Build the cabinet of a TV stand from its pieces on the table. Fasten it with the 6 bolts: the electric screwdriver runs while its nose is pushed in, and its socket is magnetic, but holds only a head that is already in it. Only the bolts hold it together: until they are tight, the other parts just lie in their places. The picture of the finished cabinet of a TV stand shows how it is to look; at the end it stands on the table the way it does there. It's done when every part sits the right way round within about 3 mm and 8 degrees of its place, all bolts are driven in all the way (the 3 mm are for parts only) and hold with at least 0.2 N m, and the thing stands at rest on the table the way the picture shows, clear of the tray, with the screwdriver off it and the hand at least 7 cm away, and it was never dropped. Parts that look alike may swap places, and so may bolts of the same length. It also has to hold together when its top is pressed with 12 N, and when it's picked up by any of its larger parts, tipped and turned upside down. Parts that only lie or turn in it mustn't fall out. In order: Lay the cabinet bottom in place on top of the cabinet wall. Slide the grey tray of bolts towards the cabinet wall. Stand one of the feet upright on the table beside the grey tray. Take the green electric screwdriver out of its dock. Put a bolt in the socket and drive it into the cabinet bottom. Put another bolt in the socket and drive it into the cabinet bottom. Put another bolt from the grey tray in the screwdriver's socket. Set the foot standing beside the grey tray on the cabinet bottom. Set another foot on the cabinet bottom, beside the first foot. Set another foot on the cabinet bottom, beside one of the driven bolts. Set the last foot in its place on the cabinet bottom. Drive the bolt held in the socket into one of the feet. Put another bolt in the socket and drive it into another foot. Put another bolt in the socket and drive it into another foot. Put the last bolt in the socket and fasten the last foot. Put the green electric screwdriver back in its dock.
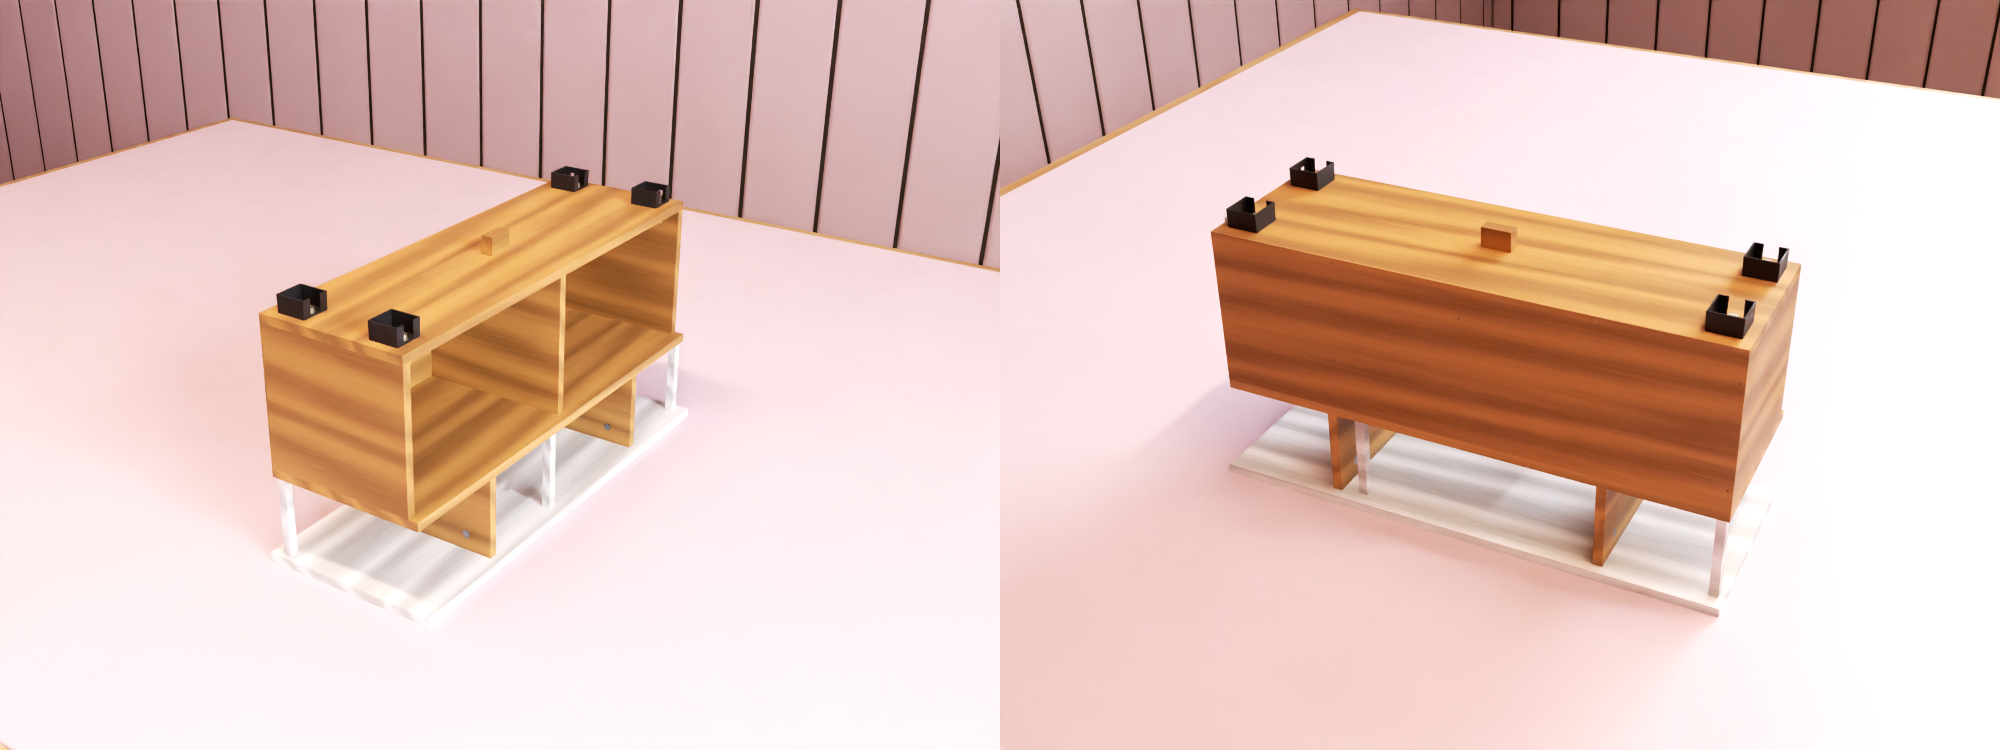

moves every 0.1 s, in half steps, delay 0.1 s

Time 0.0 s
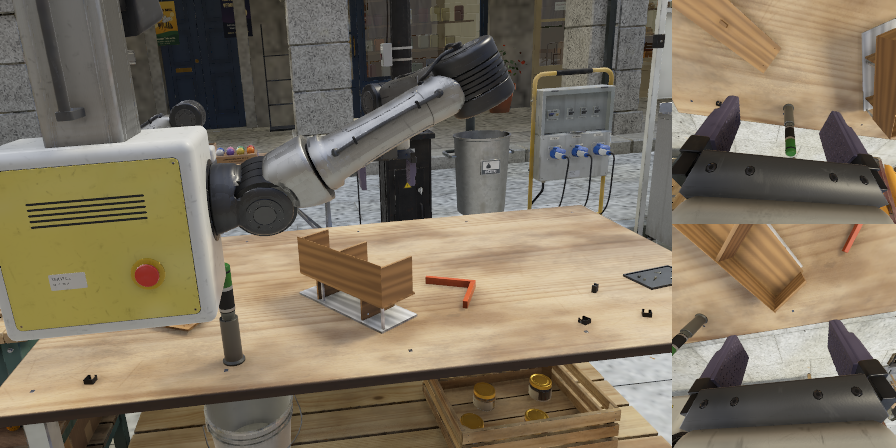C518 R522573546500600501599499510094e551514471 L414578565500600500599500510094e341565549

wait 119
R500502500500500500460
R494514494500500500460
R488534486500500500460
R478562476500496500460
R468584470497492500460
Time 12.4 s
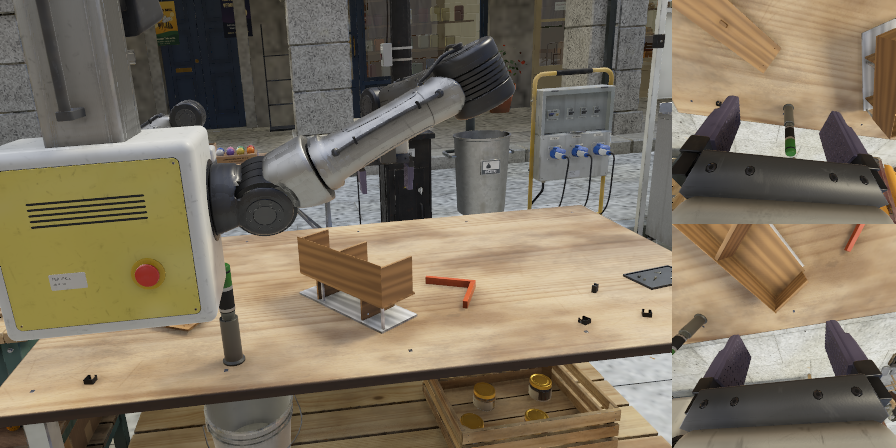C518 R521576545500600501599499510083e552514471 L414578565500600500599500510094e341565549

R457596470497488500461
R451598476496484499500
R444598483496476499500
R442594489493470499500
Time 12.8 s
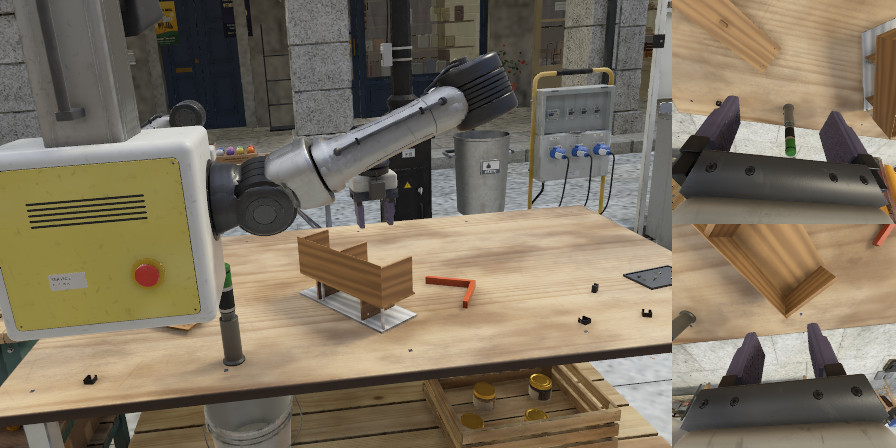C518 R513595539501600499598499519047e554521476 L414578565500600500599500510094e341565549

R446576496493470499500
R455552501494474497500
R465538502496476499500e507690515
R468536502496478499500
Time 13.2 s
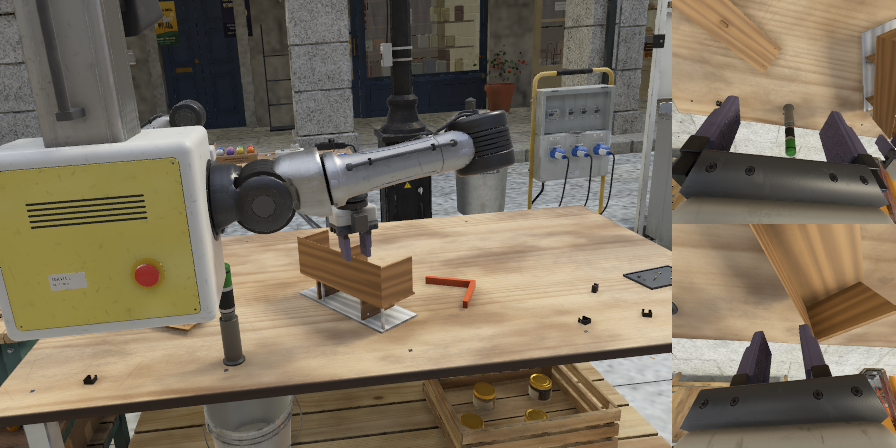C518 R502611538503600495592499538035e559547486 L414578565500600500599500510094e341565549

R461540507494474497500e471662528
R444550513491460495500e453640555 Le501504499
R427556521491446492500e442612580
R413558530490436490500e433586602
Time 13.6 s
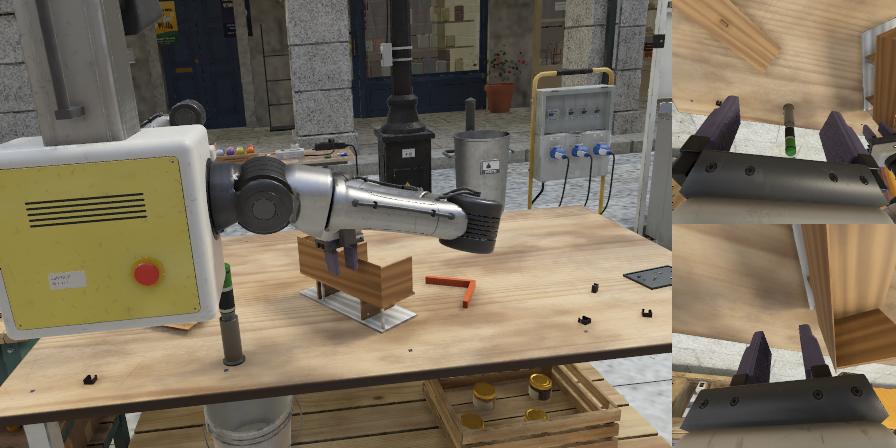C518 R494620539506599491583500556035e554582492 L414578565500600500599500510094e341565549

R410550536490428487500e429550615
R409544540491422486500e426524620
R409536540494420483500e423502620
R409530540495418482500e416484619
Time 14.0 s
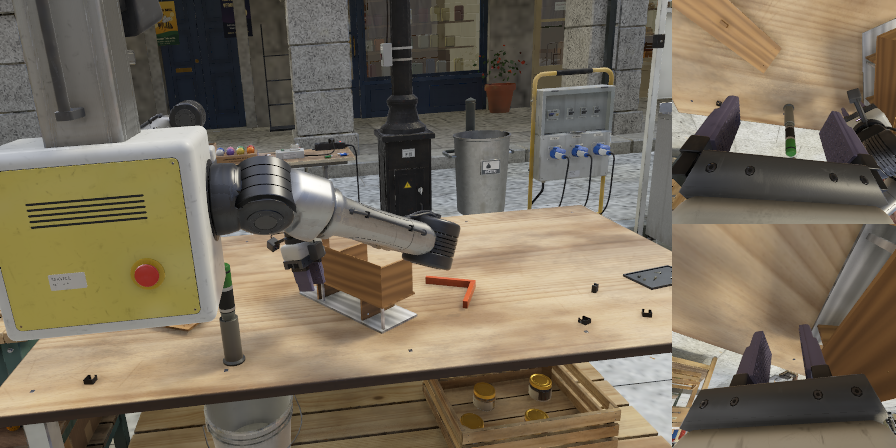C518 R475631546520598491545499589035e539595514 L414578565500600500599500510094e341566549

R408526542497418480500e412466618
R409520543500418483500e406448612
R409516543502418483500e402432605
R409512543505418483500e397428593
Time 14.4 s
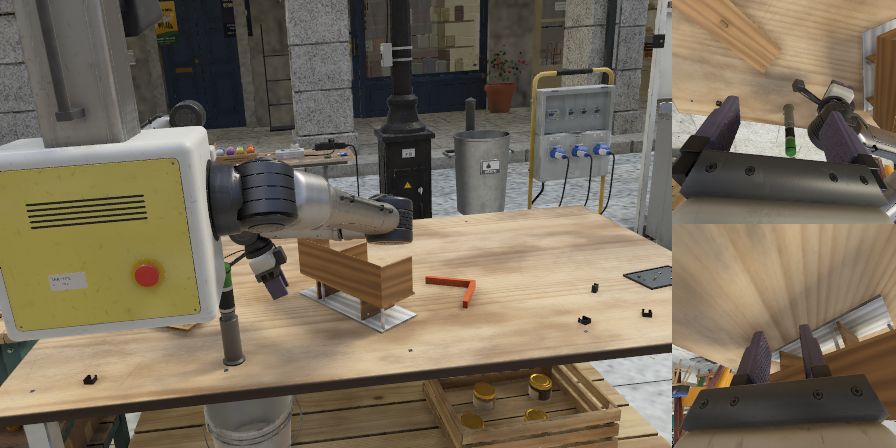C518 R455636554535593506486499599035e520589539 L414578565500600500599500510094e341566549

R410508542508418483500
R409504537511418486500
R407504533512416487500e419478539
R406500535515418490500
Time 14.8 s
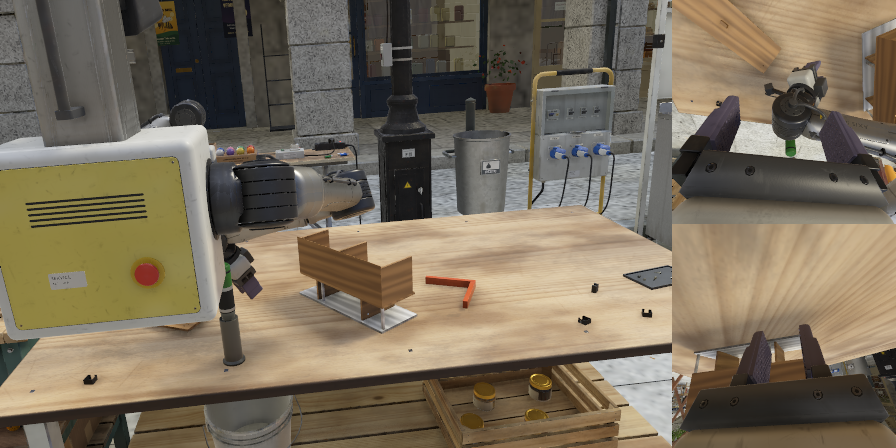C518 R436638563535588533433499574035e499578554 L414578565500600500599500510094e341565549

R405498533517418491500
R403496529517418494500e451486517
R400496526518416498500
R401496522518418501500
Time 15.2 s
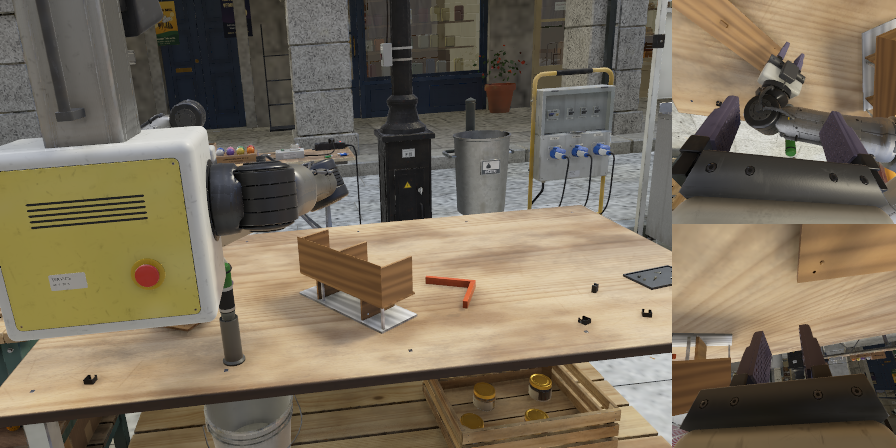C518 R416638569514580558403500523035e485574559 L414578565500600500599500510094e341566549

R400492521518416504500
R400494515519416507500
R400492509517416508500
R400496501514418511500
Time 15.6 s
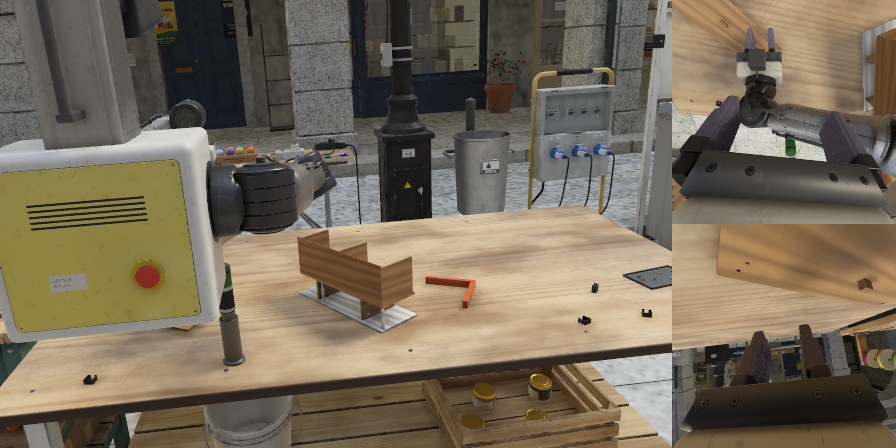C518 R395637573474571565407500464035e479569561 L414578565500600500599500510094e341566549

R401498497512418514500
R408506492510424515500
R423512490507434515500
R452524490503456511500
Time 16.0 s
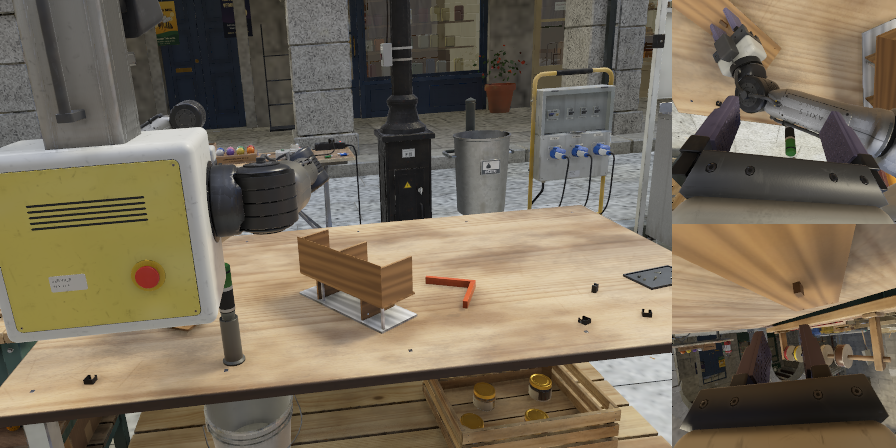C518 R375637572436562546442501418035e474567562 L414578565500600500599500510094e341566549

R477528492500478506500
R493520496
hold
hold
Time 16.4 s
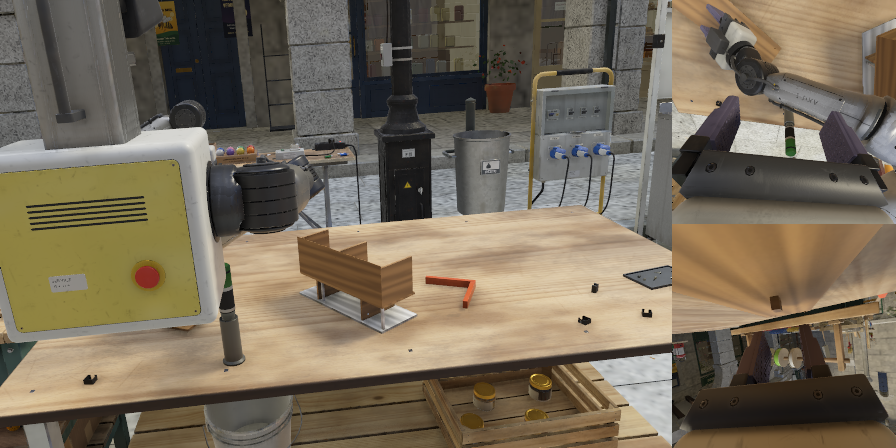C518 R368642571425558532461500408035e472572561 L414578565500600500599500510094e341566549

hold
R501500499500500500500
hold
R500500500
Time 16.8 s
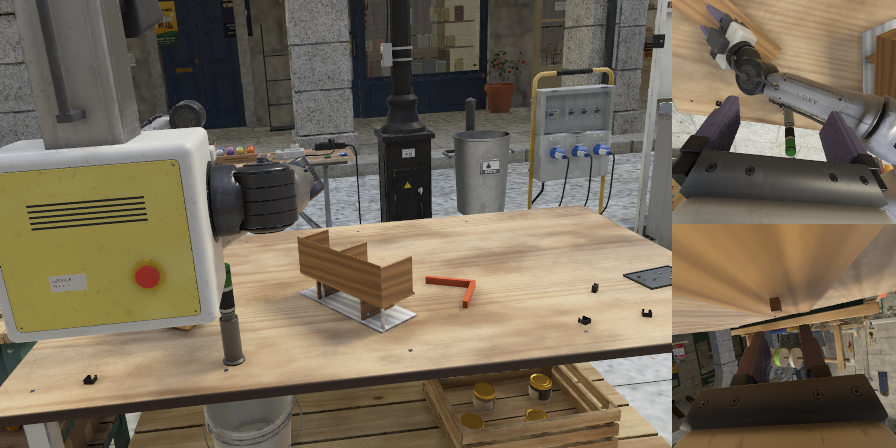C518 R368642570425558532461500408035e472572561 L414578565500600500599500510094e341566549

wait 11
R503508500
R503518500
R503526500499500501500
R500526500
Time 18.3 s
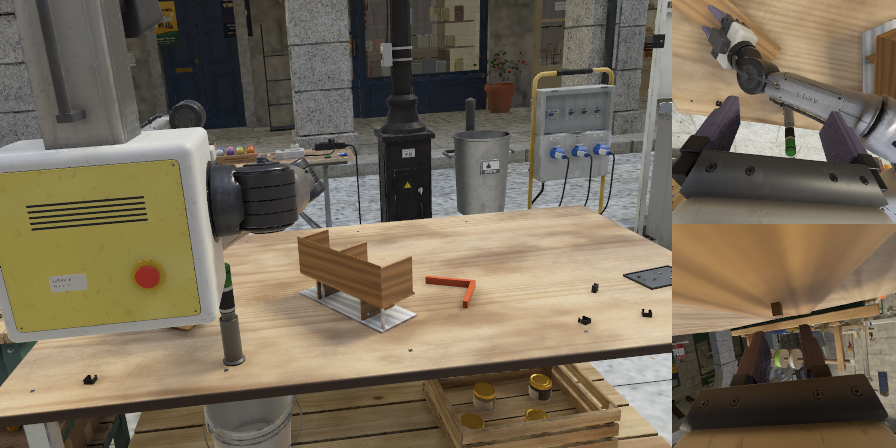C518 R368643571425558532461500408035e472574561 L414578565500600500599500510094e341566549

R500520500
R500512500
R500506500
hold
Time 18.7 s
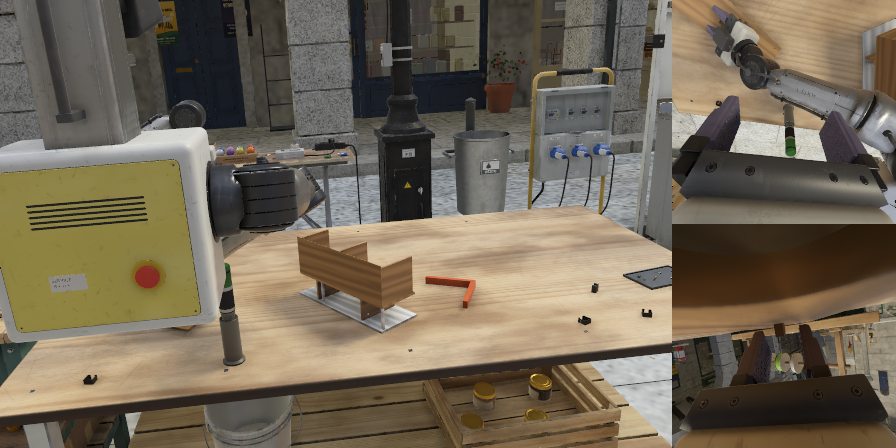C518 R368648571425558532461499408035e473578560 L414578565500600500599500510094e341566549

hold
R500500500500500500465
hold
hold
hold
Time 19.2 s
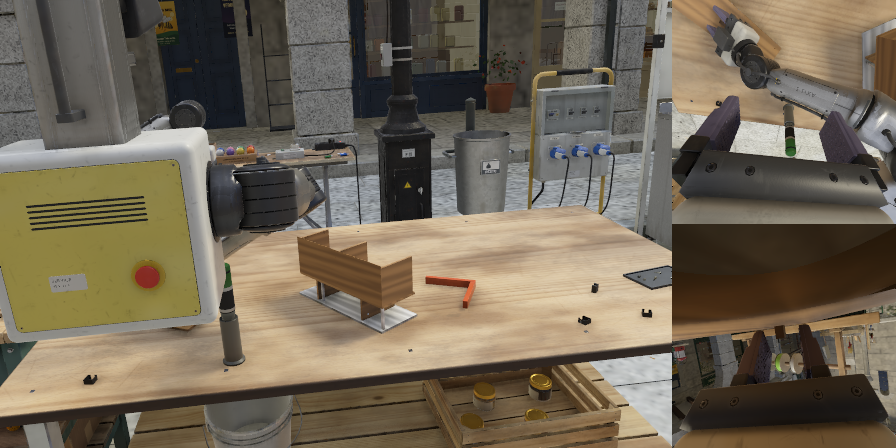C518 R368648571425558532461499408030e473578560 L414578565500600500599500510094e341566549

hold
hold
hold
hold
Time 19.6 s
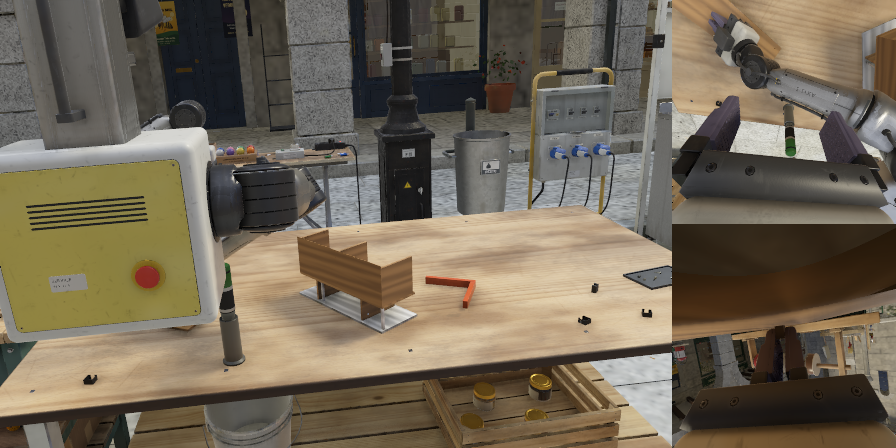C518 R368648571425558532461499408007e473578560 L414578565500600500599500510094e341566549

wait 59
R500498500
R500488500 L500490500e496480502
R501472501 L500478500e490458502
R504454504 L499480501e490456502
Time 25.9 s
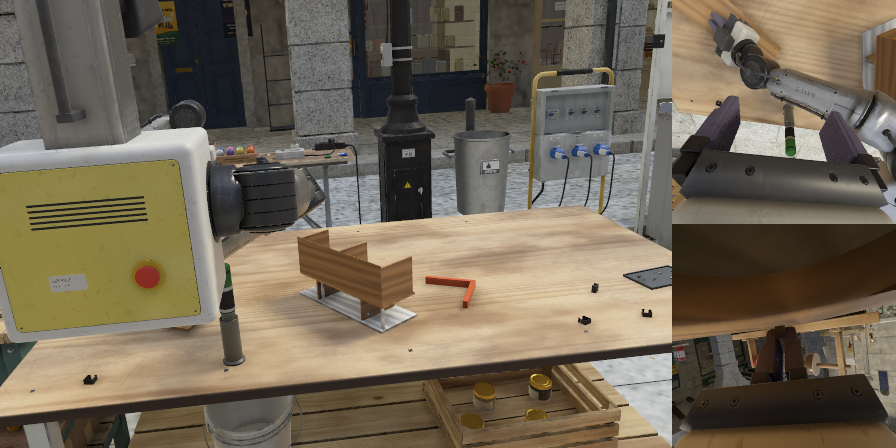C518 R368647570425558532461499408007e473578560 L414578565500600500599500510094e341565549

R510446507500504500500 Le490472502
R539454515499514499500 L500510500e492488500
R573460525499528499500 L501518499e490494499
R598464536501536499500 L501516499
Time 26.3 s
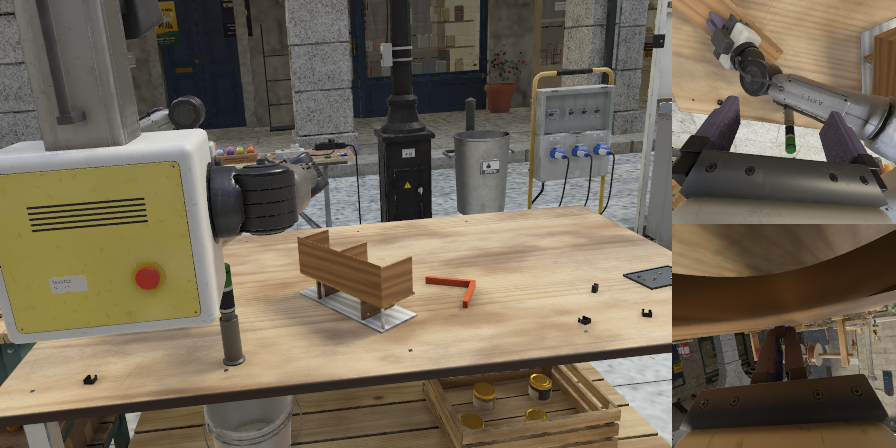C518 R371638572426558535457499410007e476569561 L414576565500600500599500510094e339558549

R610472539500540497500
R608468537499542499500
R605466537499544499500
R607464539500544500500
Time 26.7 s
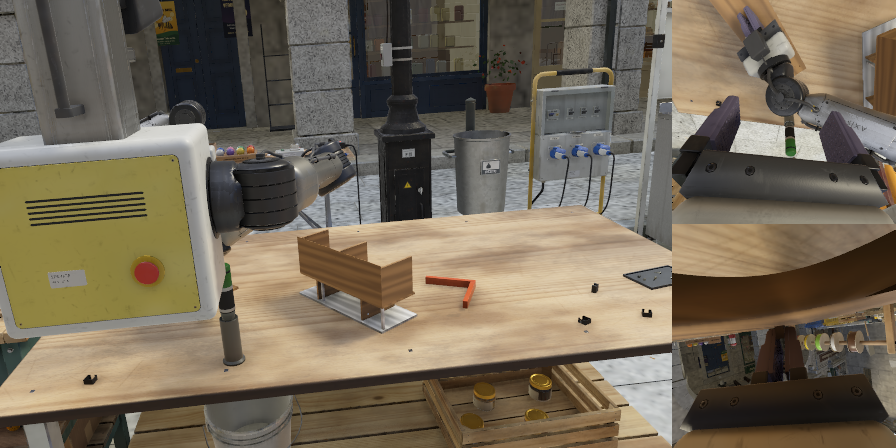C518 R393630580439559553434500425007e492564558 L414578565500600500599500510094e338558549

R607462539500544500500
R607458539499544499500e560464475
R605454537499542499500
R604452536499542499500
